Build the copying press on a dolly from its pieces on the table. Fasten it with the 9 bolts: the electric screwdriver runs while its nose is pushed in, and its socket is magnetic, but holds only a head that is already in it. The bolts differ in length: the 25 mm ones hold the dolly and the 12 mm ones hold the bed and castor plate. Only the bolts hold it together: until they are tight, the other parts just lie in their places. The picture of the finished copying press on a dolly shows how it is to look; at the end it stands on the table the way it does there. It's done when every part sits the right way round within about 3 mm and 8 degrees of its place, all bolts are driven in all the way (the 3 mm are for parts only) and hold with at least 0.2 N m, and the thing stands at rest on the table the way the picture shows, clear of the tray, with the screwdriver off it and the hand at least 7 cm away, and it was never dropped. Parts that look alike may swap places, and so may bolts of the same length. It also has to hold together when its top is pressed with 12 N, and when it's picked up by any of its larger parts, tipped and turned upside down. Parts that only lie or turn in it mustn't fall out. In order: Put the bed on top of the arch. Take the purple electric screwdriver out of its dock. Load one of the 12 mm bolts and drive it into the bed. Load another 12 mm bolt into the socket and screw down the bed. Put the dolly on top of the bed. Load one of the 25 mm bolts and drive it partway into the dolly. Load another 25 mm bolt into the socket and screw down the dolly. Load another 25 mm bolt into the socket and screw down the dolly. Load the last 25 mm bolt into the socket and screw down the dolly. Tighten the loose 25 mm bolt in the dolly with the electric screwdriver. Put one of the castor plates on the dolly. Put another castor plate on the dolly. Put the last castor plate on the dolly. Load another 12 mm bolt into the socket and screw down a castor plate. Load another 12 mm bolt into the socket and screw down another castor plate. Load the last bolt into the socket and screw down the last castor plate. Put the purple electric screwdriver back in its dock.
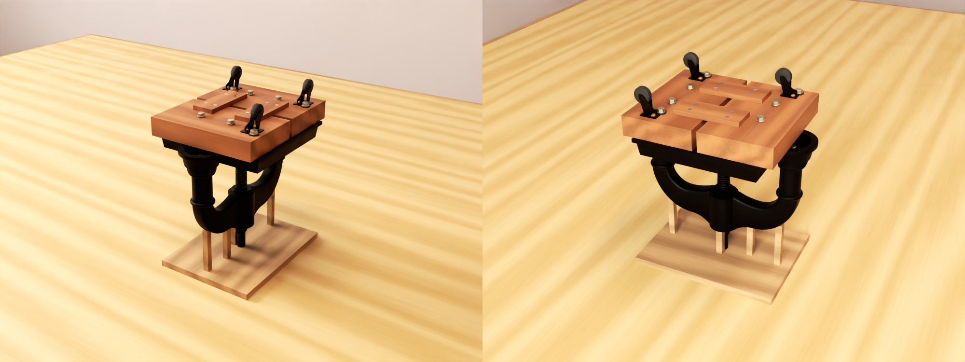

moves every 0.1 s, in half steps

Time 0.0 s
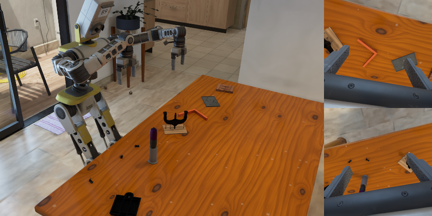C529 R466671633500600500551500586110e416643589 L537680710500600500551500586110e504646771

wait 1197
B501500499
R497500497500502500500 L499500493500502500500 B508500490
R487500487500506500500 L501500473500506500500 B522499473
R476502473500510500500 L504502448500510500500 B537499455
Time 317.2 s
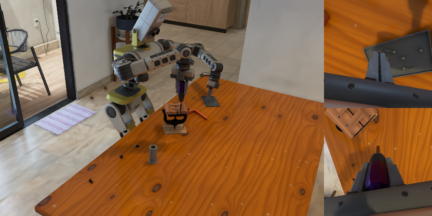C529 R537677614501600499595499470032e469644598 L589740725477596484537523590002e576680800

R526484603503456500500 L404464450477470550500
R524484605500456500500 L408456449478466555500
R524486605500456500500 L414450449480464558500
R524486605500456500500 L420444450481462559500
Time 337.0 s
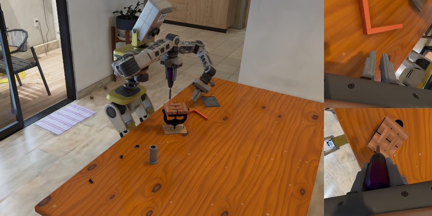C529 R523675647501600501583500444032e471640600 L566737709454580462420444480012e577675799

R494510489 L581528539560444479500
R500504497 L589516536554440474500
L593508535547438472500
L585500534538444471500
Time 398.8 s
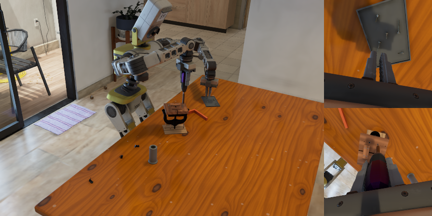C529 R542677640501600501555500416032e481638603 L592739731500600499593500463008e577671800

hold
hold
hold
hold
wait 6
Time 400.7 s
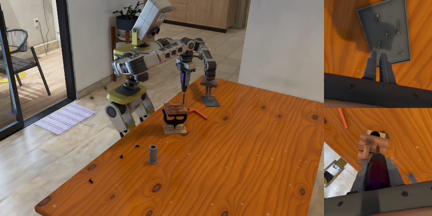C529 R542677640501600501555500416032e481638603 L592739731500600499593500463008e577671800

hold
hold
hold
hold
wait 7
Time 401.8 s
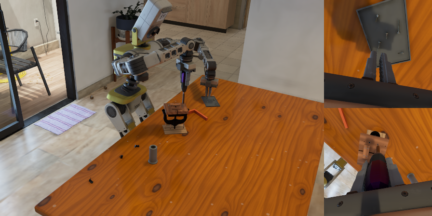C529 R542677640501600501555500416032e481638603 L592739731500600499593500463008e577671800

L500502500
R501498502 L501512502
R503500503 L501524502
R501504502 L501536502
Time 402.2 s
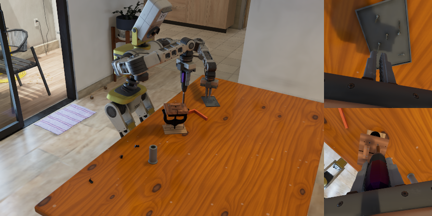C529 R542677640501600501555500416032e482638604 L592742731500600499593500463008e577671800

R500504500 L501540502
R500504500 L501534502
R500504500 L500524500
L500516500
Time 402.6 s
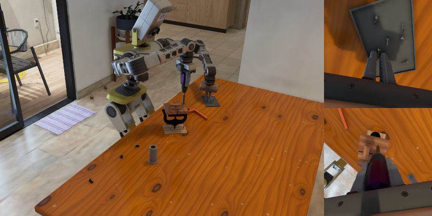C529 R542678640501600501555501416032e482639603 L592749731500600499593500463008e577674799

R500500500 L500508500500500500503
R500500500 L500504500500500500503
L500502500500500500496
L500500500
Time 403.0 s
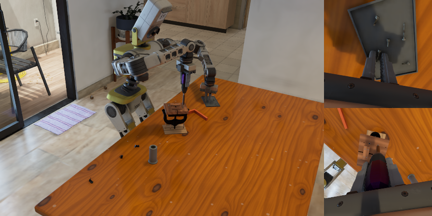C529 R542679640501600501555500416032e482639603 L592750731500600499593500463011e577675799

hold
hold
hold
hold
hold
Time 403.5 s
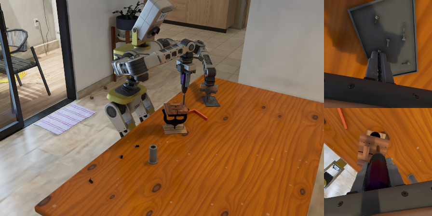C529 R542679640501600501555501416032e482639603 L592750731500600499593500463004e577675799

L501500504
L502500506
L501502504
L501502502500500500495
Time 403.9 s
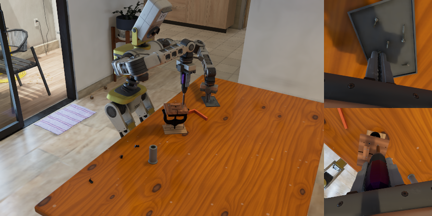C529 R542679640501600501555500416032e482639603 L592750732500600499593500463004e577674799

L500502500
hold
hold
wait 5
Re532572492 Le478572511
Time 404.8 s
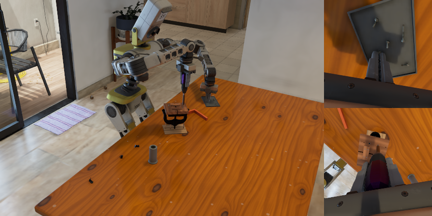C529 R542679640501600501555500416032e482639603 L593750732500600499593500463002e577674799

hold
hold
hold
hold
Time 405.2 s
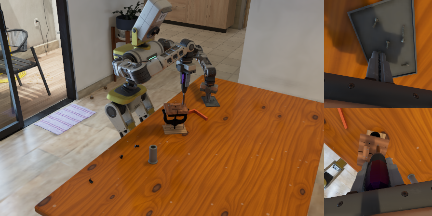C529 R542679640501600501555500416032e486648602 L593750732500600500593500463002e574683801

hold
hold
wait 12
R500500500
R500506500
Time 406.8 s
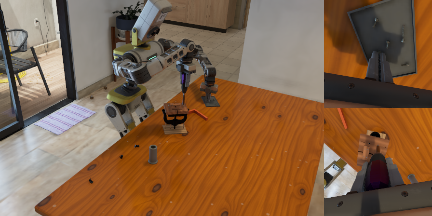C529 R542679640501600501555500416032e486648602 L593750732500600500593500463002e574683801

R500512500
R500514500
R498512501
R500508503
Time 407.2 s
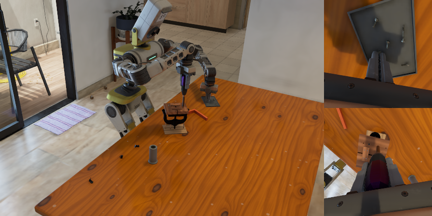C529 R542682640501600501555501416032e485650601 L593750732500600500593500463002e574683801

R501506502
hold
R500502500
hold
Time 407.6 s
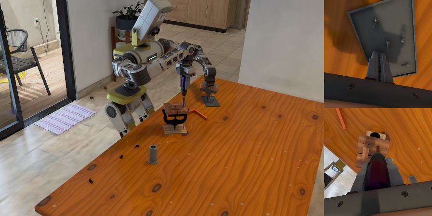C529 R542683640501600501555500416032e485650601 L593750732500600500593500463002e574683801

hold
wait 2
Re507520499
hold
hold
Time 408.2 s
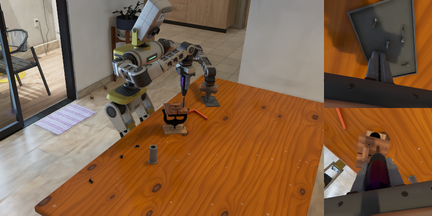C529 R542683640501600501555500416032e486653601 L593750732500600500593500463002e574683801

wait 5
R500504500
R500510500
R500516500
R500516500
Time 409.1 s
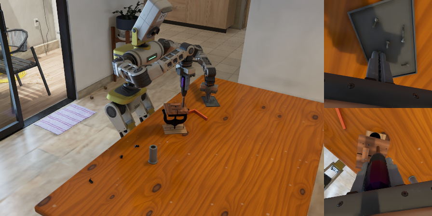C529 R542684640501600501555500416032e486653601 L593750732500600499593500463002e574683801

hold
hold
hold
hold
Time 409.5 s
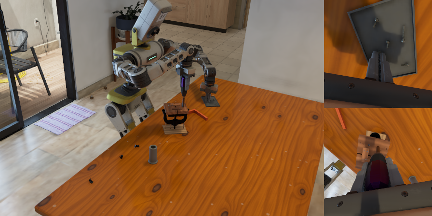C529 R542684641501600501555500416032e486653601 L593750732500600499593500463002e574683801

hold
R502512499
R502514499 L500500500
L500494500
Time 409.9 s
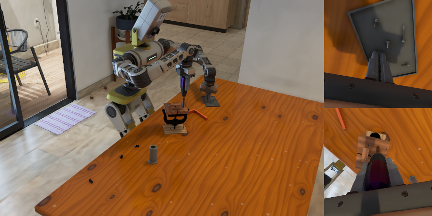C529 R542684640501600501555500416032e486653601 L592750732500600499593500463002e574683801

L499484498500502500500
L494476492497510503500
L485472489492524506500
R500512500 L473472483486542511500
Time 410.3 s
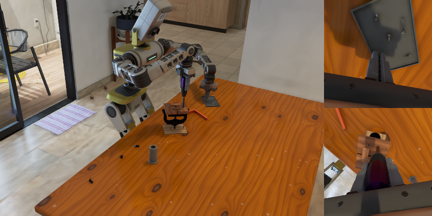C529 R542684640501600501555500416032e486653601 L590745730497600496587501451002e574682801

L459472479479556515500
R500512500 L446474472474568519500
R500514500 L439478470471574519500
L437478471464576516500
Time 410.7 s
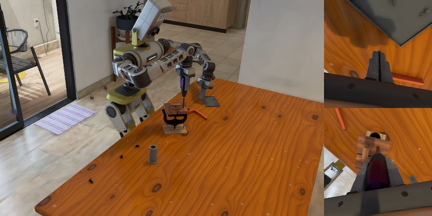C529 R542684641501600501555500416032e486653601 L578740724478596482552496415002e573681803

L442478473459576513500
L446476472456574510500
L446474472452572508500
L449470470446568503500
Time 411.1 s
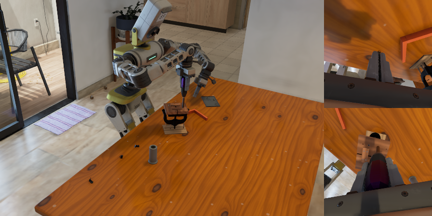C529 R542684641501600501555500416032e486653601 L566734719458585468502466406002e572682805

L453470471443564497500
L459468472440562493500
L461466472437558490500
R500514500 L464466472433554485500
